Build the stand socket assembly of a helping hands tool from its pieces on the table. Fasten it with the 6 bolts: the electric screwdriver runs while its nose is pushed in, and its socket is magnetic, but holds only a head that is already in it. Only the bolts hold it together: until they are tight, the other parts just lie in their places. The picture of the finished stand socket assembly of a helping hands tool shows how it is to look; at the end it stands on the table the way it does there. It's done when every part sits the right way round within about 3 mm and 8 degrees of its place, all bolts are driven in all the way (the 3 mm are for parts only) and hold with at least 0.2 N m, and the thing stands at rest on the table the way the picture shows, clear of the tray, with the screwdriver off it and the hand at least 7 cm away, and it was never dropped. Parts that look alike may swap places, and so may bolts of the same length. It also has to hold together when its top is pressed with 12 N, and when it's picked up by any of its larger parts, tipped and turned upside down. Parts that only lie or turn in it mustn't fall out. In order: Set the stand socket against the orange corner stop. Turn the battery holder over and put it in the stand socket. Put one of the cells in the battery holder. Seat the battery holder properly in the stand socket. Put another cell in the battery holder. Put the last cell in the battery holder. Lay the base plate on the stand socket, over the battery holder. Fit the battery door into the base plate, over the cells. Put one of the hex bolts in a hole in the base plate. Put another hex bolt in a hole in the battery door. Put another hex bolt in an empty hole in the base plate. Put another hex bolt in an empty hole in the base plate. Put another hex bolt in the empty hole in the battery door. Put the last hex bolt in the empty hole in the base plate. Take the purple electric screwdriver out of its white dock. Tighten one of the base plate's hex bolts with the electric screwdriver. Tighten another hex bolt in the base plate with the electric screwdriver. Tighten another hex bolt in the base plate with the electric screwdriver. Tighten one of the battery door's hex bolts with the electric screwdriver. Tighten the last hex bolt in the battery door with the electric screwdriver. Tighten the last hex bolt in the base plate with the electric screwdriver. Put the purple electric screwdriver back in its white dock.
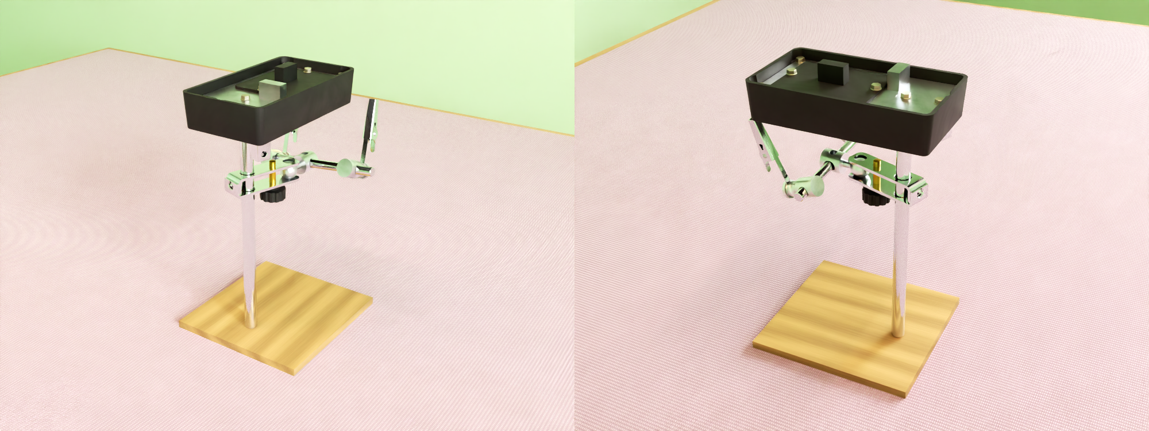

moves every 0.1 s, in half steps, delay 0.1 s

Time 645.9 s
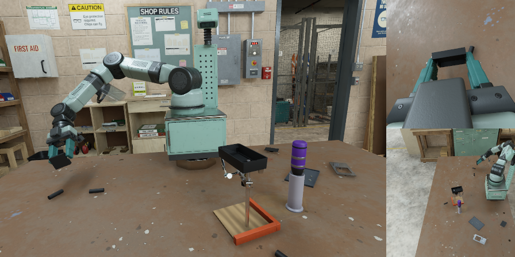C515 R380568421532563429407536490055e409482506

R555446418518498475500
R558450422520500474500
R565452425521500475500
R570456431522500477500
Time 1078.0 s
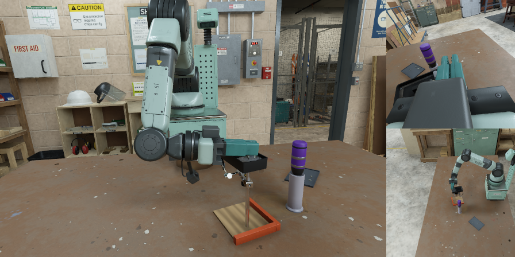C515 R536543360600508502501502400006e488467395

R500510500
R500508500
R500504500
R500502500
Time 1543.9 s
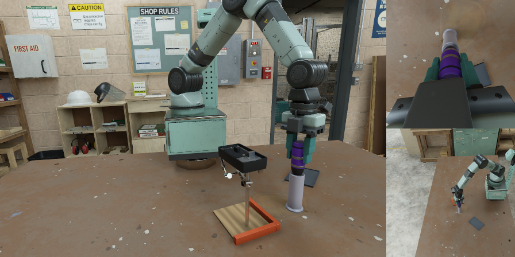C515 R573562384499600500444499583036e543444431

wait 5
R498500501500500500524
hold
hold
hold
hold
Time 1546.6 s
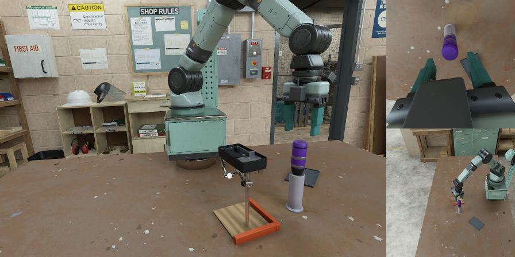C515 R573542385499600500444499583060e536435439

hold
hold
hold
hold
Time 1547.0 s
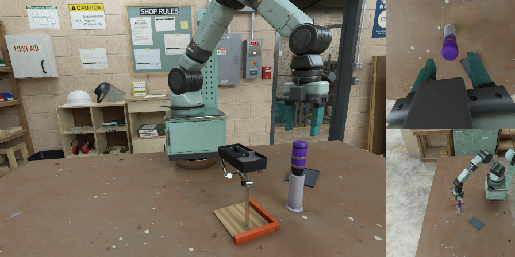C515 R573542385499600500444499583060e536435439

hold
hold
hold
hold
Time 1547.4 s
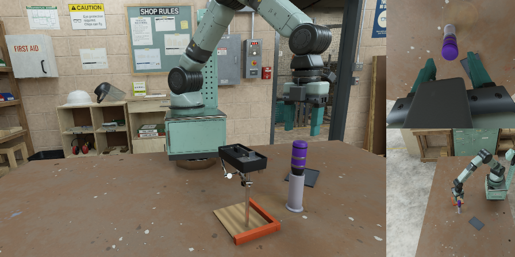C515 R573542385499600500444499583060e536435439

done
